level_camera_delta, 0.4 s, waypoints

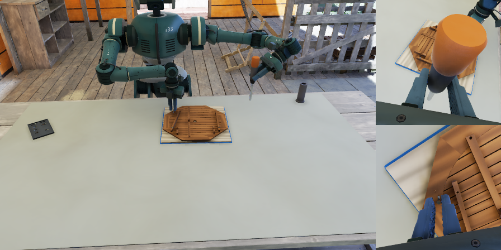R -87 747 1284, 0 100 0, 96 0 -29, 12. L 292 547 1219, -79 60 -16, -21 -1 98, 29. Base. Camera 793, -1 55 83, 100 1 0

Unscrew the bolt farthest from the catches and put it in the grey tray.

R500500500500565500500 L500499500500500500471 B500500500
